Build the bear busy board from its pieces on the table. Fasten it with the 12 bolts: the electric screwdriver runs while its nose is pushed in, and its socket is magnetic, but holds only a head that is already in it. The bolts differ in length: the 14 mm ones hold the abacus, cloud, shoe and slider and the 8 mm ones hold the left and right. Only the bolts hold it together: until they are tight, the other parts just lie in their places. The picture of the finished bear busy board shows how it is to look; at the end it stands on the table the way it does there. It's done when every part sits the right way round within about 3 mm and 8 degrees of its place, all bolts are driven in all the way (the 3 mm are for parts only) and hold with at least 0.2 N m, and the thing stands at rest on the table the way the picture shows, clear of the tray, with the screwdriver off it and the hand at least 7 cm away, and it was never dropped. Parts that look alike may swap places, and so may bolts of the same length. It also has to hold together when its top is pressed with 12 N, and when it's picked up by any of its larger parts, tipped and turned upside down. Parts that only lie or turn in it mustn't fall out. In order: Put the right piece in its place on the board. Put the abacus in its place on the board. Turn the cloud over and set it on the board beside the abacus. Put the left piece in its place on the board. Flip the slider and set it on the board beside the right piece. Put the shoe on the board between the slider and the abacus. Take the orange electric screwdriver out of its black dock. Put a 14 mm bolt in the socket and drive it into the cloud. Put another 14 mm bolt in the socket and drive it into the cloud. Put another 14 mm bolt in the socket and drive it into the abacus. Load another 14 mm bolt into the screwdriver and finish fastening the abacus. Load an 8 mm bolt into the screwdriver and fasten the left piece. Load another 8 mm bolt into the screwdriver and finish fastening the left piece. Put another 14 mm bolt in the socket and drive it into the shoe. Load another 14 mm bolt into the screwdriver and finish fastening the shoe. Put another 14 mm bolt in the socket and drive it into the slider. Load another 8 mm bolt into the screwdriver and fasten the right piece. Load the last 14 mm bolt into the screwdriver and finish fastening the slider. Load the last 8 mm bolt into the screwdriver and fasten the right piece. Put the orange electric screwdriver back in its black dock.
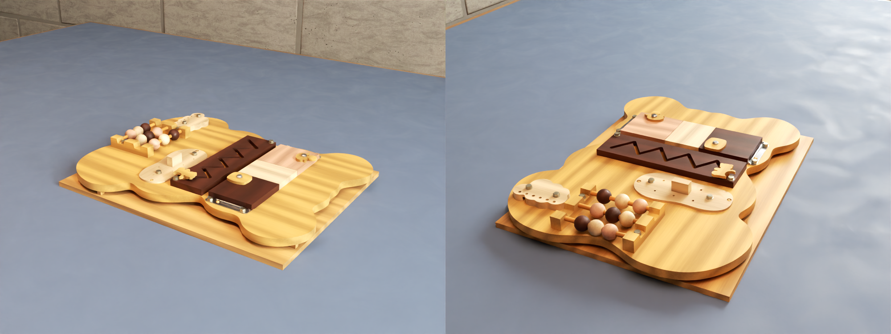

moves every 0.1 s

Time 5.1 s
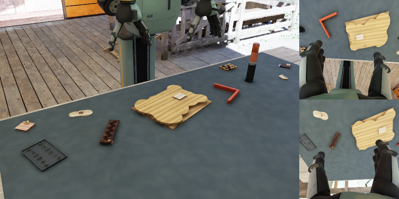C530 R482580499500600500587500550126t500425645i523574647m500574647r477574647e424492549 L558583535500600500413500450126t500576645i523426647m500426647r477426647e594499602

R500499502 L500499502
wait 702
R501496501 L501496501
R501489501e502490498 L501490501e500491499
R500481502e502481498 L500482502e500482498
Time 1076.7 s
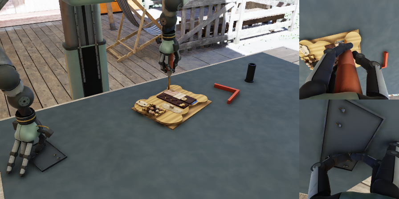C530 R399661436499600499471499404006t500487627i523600632m500511629r477602629e353553481 L527627549508600504585491551027t500515644i523500646m500470646r477499646e568527593

Rt500502500i500499500m500496499r500494505
R500506502i500495504
Ri500494505m500496499r500494505 L499502501500500500500
R500505503i500494505r500494505
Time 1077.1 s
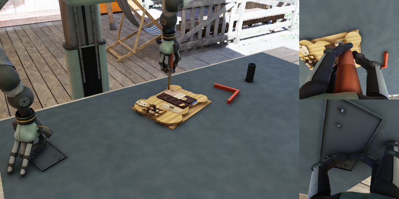C530 R399661436499600498471498404002t500489626i523596635m500509627r477597633e353553481 L527627549508600504585491552027t500515644i523500646m500470646r477500646e568528593

Rt500501501i500494505m500497500r500494505 L500503501
R500506504i500493505r500493505
hold
Rt500501500m500497500r500493505
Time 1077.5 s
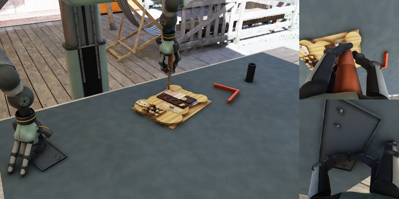C530 R399661435499600497471497404000t500490626i523595636m500508627r477595636e352553482 L527627549508600504585491551027t500515644i523500646m500470646r477499646e568528593

hold
Rt500501501
Rm500497500
Rt500501501
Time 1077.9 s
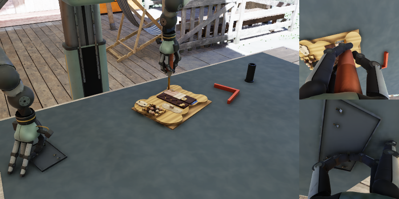C530 R399661435499600497471496404000t500491626i523594636m500507628r477594636e352553482 L527627549508600504585491551027t500515644i523500646m500470646r477499646e568528593

Rt500501500
Rt500502500
Rm500497499e506526514
hold
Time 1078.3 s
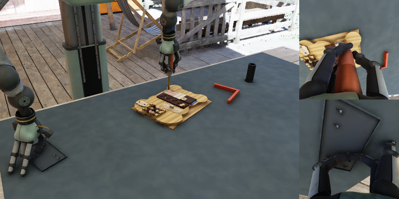C530 R399661435499600497471496404000t500491627i523593637m500507628r477594637e352556484 L527627549508600504585491551027t500515644i523500646m500470646r477499646e568528593

Rm500496499
R500504506 L500503500
R501501506
R501497505t500502500
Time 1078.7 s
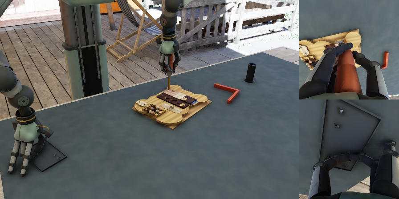C530 R399661436499600497471497404000t500491627i523593637m500507629r477594636e352559485 L527627549508600504585491551027t500515644i523500646m500470646r477499646e568528593

R500493504t500503499
R500489503502500499500m500496498
R501485502r500497502
R501488501
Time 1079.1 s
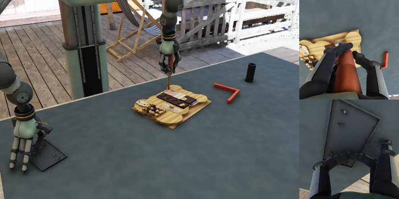C530 R399656437500600499471499404000t500492628i523587641m500506629r477589640e351557485 L527627549508600504585491551027t500515644i523500646m500470646r477499646e568528593

Rt500503499
hold
R501499501
Rm500495497
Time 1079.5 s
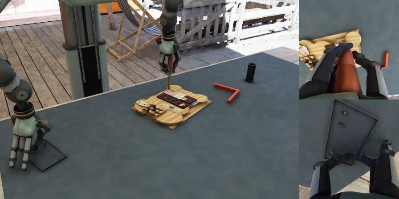C530 R399655437500600500471500404000t500492628i523587641m500507630r477588641e351557485 L527627549508600504585491551027t500515644i523500646m500470646r477499646e568528593

Rt500503498
hold
Ri500502499
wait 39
Rm500495498
hold
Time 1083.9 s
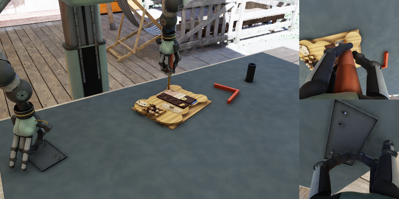C530 R399655437500600500471500404000t500492628i523589640m500507630r477588641e351557485 L527627549508600504585491551027t500515644i523500646m500470646r477499646e568528593

hold
Rt500504498
Rm500495497
hold
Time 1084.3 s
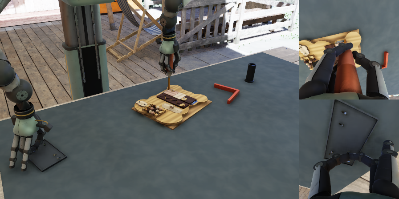C530 R399655437500600500471500404000t500492628i523589640m500506630r477588641e351557485 L527627549508600504585491551027t500515644i523500646m500470646r477499646e568528593

hold
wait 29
R500494501 L500500501
R500484501 L500495502e500494498
R501477501501498499500 L500489502e501487497
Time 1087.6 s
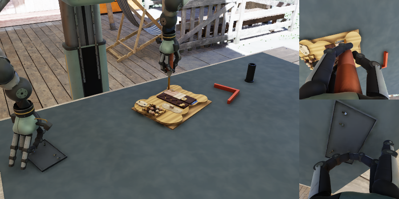C530 R399652437500600500471500404000t500492628i523589640m500506630r477588641e350556485 L527626549508600504585491551027t500515644i523500646m500470647r477499646e568527593

R504474501502495496500 L499482502r500500499e502481496
R507477503504491492500e494486494 L498473500e502474494
R510482505506486487500 L496466498e501466493
R512487505507482484500e497486494 L492466491499500502500e499463488
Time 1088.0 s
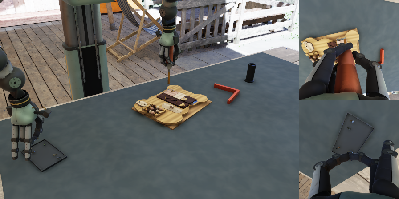C530 R403643437511599506485508401000t500492628i523589640m500506630r477588641e346549483 L526616549508600504585491551027t500515644i523500646m500470647r477499645e569516591

R514492505507480481500 L484476480497500504500r500500501e495469481
R514493504506479479500e502496494 L478486471497500506500
R514490503504479477500 L473492464496500507500
R514490504503480477500 L469497464495500508500
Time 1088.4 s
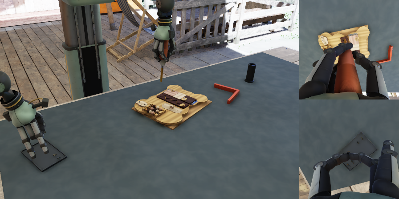C530 R410639439537591521520515403000t500492628i523589640m500506630r477588641e346546481 L516609537500600499586500551027t500515644i523500646m500470647r477499646e566507582

R514492506502481477500e514500493 L467498466495500508500
R515491505500483477500 L467496466494500508500
R513492504499486479500e519497491 L468497466494500508500
R510494504499490484500 L469498465495500509500
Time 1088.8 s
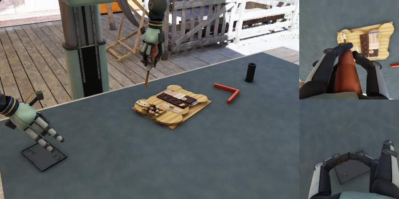C530 R416636441557574534548504412000t500492628i523589640m500506630r477588641e352546478 L501608521488599492585514551027t500515644i523500646m500470647r477499646e562511572

L469498465495500509500
R502498503500499498500 L469497465494500508500
L469495464494500508500
L467495464494500508500
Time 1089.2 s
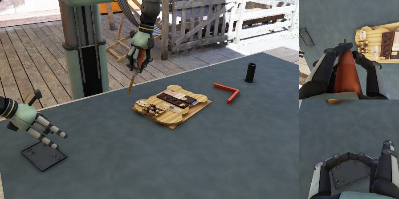C530 R418635441561571536551500414000t500492628i523589640m500506630r477588641e353546477 L487608505476596485582528549027t500515644i523500646m500470647r477499646e557515563

R500499502 L466496466494500508500
L466497466495499508500
L468497464495499508500e482510479
L470497462494500508500
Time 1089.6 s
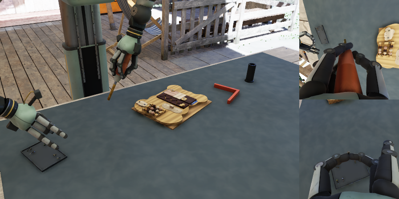C530 R418635441561571536551500414000t500492628i523589640m500506630r477588641e353546477 L472607488465591478578541547027t500515644i523500646m500470647r477499646e549520554

L471497464494500508500
L470497465494500508500
L469498463494500508500e476511481
L468498462495500508500
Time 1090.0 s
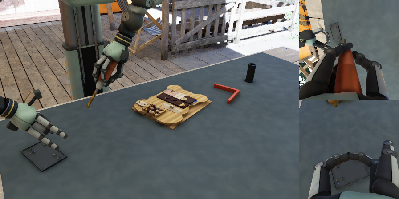C530 R418635441561571536551500414000t500492628i523589640m500506630r477588641e353546477 L458606472454584472572554543027t500515644i523500646m500470647r477499646e540525546

L469499463495500508500
L472502469495500507500
L478505477496499504500
L483509484498499502500
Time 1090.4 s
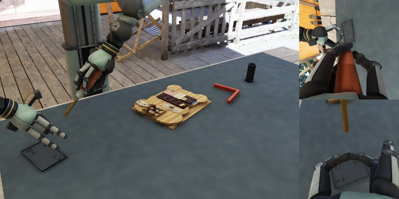C530 R418635441561571536551500414000t500492628i523589640m500506630r477588641e354546477 L445608457446578467566563540027t500515644i523500646m500470647r477499646e528531539

L486512490499500501500
L490510494
L496504498
hold
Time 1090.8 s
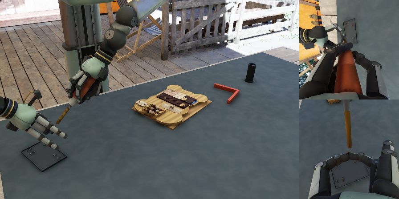C530 R417635441561571536551500414000t500492628i523589640m500506630r477588641e354546477 L440612453445577467566564540027t500515644i523500646m500470647r477499646e522534537

hold
hold
hold
hold
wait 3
